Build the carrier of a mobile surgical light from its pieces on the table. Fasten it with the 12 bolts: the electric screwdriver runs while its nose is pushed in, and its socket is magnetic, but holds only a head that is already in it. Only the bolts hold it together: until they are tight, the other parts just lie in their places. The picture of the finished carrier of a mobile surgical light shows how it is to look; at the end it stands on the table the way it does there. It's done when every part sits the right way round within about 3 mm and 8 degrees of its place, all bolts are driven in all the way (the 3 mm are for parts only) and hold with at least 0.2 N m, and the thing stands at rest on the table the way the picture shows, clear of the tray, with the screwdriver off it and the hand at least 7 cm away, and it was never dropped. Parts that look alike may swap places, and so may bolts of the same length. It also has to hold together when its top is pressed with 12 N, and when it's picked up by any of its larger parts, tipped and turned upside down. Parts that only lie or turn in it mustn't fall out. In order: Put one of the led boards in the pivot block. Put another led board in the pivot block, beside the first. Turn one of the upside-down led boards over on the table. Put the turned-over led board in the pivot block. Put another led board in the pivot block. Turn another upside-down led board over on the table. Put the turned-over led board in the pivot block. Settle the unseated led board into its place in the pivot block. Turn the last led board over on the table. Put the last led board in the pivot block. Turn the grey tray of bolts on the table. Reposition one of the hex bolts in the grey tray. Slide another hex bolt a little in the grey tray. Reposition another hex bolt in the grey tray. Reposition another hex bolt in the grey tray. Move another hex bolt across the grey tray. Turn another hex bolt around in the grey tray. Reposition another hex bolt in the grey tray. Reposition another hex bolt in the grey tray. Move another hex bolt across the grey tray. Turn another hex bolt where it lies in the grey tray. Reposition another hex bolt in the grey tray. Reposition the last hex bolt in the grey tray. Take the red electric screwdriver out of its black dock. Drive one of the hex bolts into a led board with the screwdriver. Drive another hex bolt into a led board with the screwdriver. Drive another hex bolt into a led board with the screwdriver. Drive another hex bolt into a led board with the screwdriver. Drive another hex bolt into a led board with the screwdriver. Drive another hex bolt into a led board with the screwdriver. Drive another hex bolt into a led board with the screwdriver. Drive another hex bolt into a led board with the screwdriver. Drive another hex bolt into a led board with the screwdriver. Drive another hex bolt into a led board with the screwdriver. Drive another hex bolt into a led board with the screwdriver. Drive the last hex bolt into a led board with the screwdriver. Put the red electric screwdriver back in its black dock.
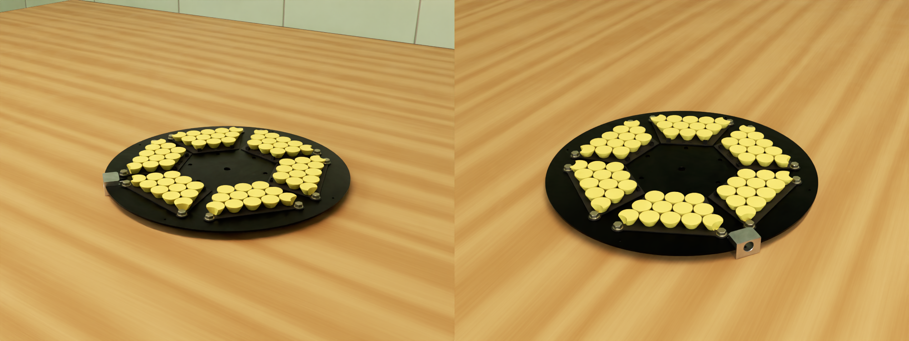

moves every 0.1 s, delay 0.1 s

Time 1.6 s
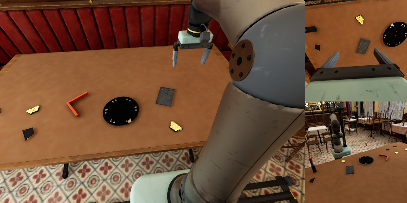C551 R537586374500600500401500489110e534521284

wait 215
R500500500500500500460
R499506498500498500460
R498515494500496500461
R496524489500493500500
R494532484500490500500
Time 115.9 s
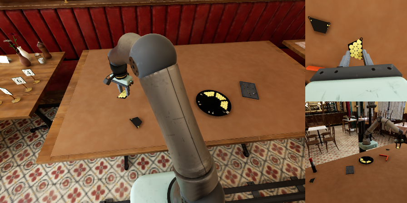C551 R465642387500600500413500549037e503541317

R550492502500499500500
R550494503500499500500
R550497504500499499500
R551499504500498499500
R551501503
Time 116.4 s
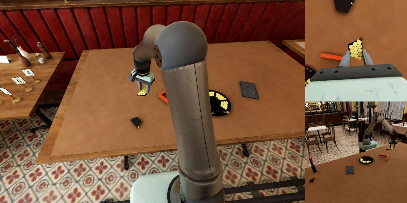C551 R493640389500600500412500547037e515535314

R551503502
R550504502500499500500
R551505503
R551508504
R551510505500499500500
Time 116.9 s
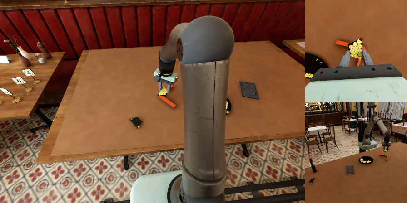C551 R522642391500600500411500545037e526534315

R550510504
R550510504
R549510502500499499500
R549512501
R549512501500499500500
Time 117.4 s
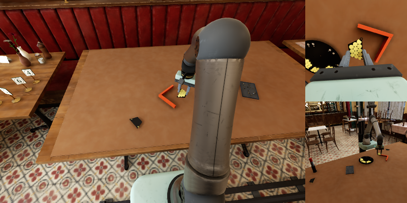C551 R549648393501600500410500544037e536537320

R549513502
R548512503500499500500
R546511504
R538509503
R527506502
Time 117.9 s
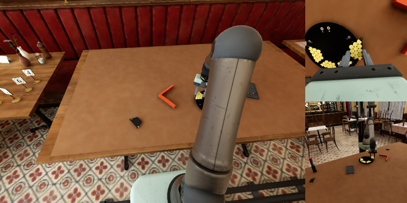C551 R574655394500600500409500542037e548543326

R514503501
R505501500
hold
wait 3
R500504500500499500500
R500510500
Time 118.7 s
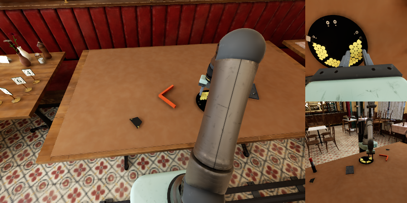C551 R578656395500600500409500542037e550544327

R500511500
R500508500
R501505499
R501504500
hold
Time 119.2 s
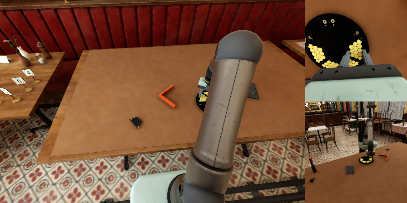C551 R578660395500600500409500541037e551546329

hold
hold
hold
hold
R500501499500500500509
hold
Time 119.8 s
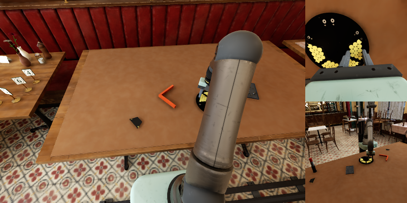C551 R578660394500600500409500542046e551546329

hold
R500496500
R500490500
R501484500
R501480500
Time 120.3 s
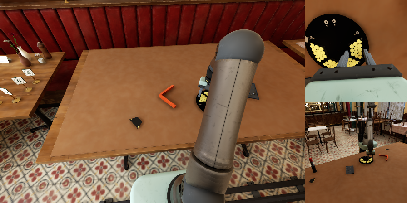C551 R579656394500600500409500542046e550544327

R500481500
R499485500
R500492501
R500497501
hold
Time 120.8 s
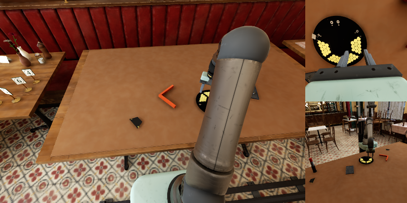C551 R579650395500600500409500542046e550542325

hold
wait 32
R497499498499497500540
R489497495497490501540
R480495491495482502524
R474493487493475502500
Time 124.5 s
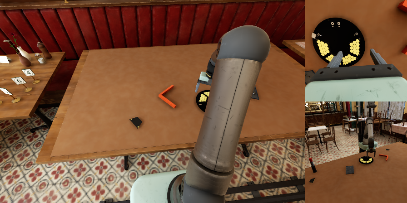C551 R574649392499600496404500527086e549541324

R470492485491471501500
R469492485490470500500
R469492485491471499500
R469491485491471498500
R470491486491471497500
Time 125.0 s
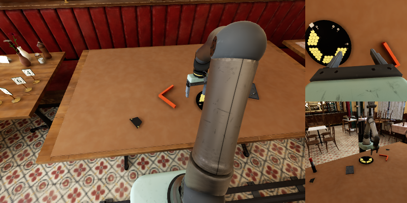C551 R557644384507598480404501471088e542537321

R469493486492471497500
R468495486492472496500
R467496486493473495500
R467498487494473494500
R468499486494473494500
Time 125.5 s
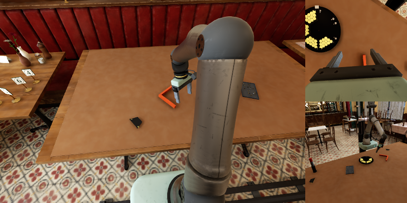C551 R539641376528593476434501425088e532534317

R467499486495473494500
R466500487496474493500
R465502487497475492500
R465505486498475493500
R465506484498476493500
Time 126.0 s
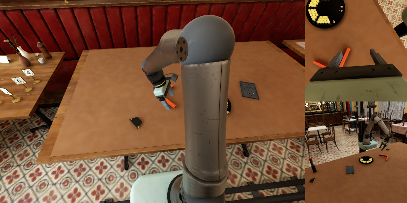C551 R520642368550586490479501402088e521533313

R463508485499476493500
R461511485500476493500
R460512485501477493500
R459514485501477493500
R459515484502477493500e475509501
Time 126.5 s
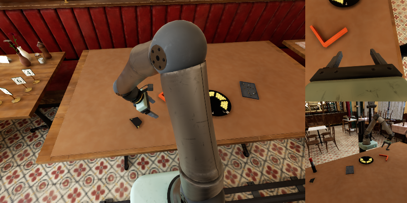C551 R499648359560578516525501403088e508535311

R459515484502478494500
R460514484502478495500
R463511486503480495500
R471508488503485496500
R482506492502490498500
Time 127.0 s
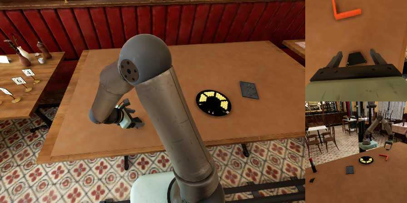C551 R479655351557570543559501419088e494540309

R492503497501495499500
hold
hold
hold
hold
R499502499
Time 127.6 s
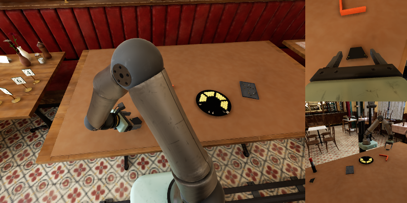C551 R476656350556569546563501422088e493541309

R498508498500498500500
R497512498500497500500
R498513498
R500510499
R500505500
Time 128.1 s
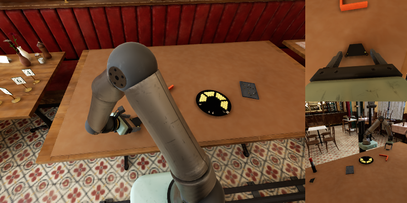C551 R476661349554569547565501424088e489544311

hold
hold
R500500500500500501487
hold
R500500500500500500497
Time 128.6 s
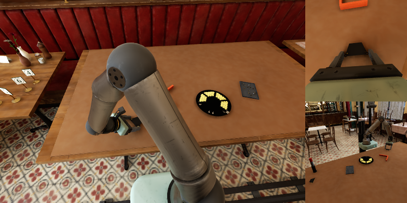C551 R476661349554570547565501424077e490544311

hold
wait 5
R500500500499500500500
R499498500496500504500
R499495499493500508500
R499493499491500511500
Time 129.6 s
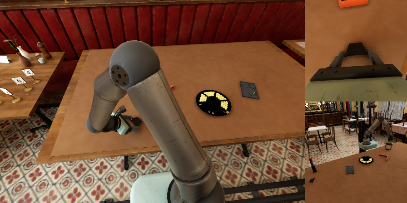C551 R475660349550575543565501424077e494541310

R498493498489500513500
R498494498488500514500
R498495498488500514500
R498495498488500514500
R498495497488500514500
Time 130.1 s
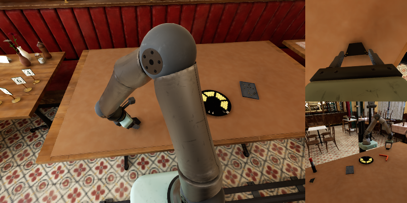C551 R474657348528593524565501424077e510533309

R498496497488500514500
R498497498488500514500
R498497498488500514500
R497497498488500514500
R497498498488500514500
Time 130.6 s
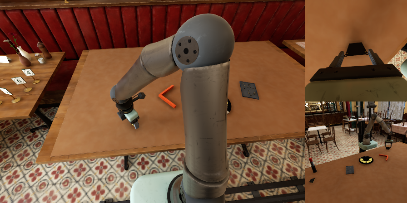C551 R473655346502600502565500424077e524532311

R498498498488500514500
R497498498488500514500
R496499498488500514500
R497499498488500514500
R497499497488500514500
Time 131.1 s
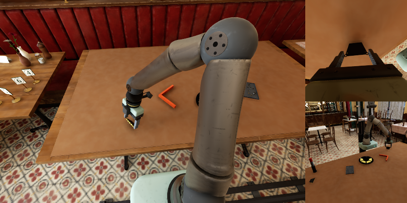C551 R472654345476595480565500424077e541537321

R497499497488500514500
R497500497488500514500
R497500497488501514500
R496500497488500514500
R497500498488500514500
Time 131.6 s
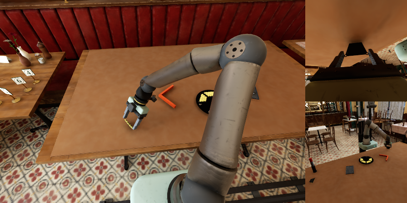C551 R470654344452578460564500424077e559552333

R498501499489500513500
R500501500492500510500
R502501502496500505500
R505502504498500502500
R506502505
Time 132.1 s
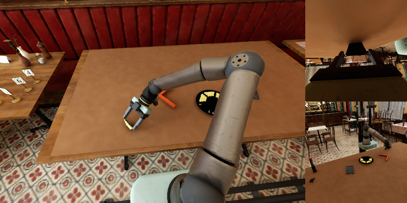C551 R470654345441564450565500424077e569564339

R506502505
R506502505
R507502506
R508501506
R508501506
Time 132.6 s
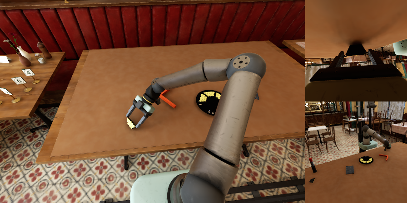C551 R474655348441564450564500424077e571565338

R507502506
R506502506501500499500
R506502506502500498500
R506502505503500497500
R506502505503500496500
